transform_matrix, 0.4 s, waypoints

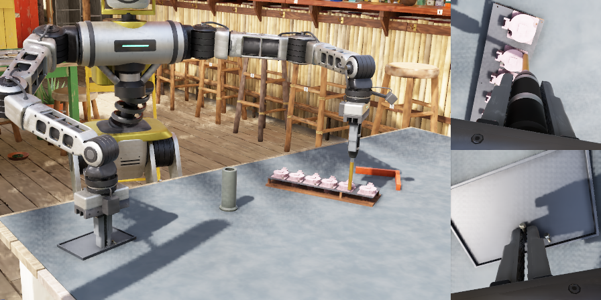R 531 -185 15, 0 0 -100, -36 93 0, 6. L 473 500 160, 0 1 -100, 70 -71 -1, 30. Base. Camera 1734 -404 589, -88 37 -29, 38 92 2
right matrix: -0.931 -0.365 0.000 0.531 -0.365 0.931 -0.004 -0.185 0.002 -0.004 -1.000 0.015; gripper: 0.006
left matrix: 0.713 0.701 0.000 0.473 0.701 -0.713 0.009 0.500 0.006 -0.006 -1.000 0.160; gripper: 0.030
base: 0.000 0.000 0.000

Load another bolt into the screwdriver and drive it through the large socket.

right matrix: -0.931 -0.365 0.000 0.531 -0.365 0.931 -0.004 -0.185 0.001 -0.004 -1.000 0.015; gripper: 0.000
left matrix: 0.713 0.701 0.006 0.472 0.701 -0.713 0.008 0.500 0.010 -0.002 -1.000 0.153; gripper: 0.000
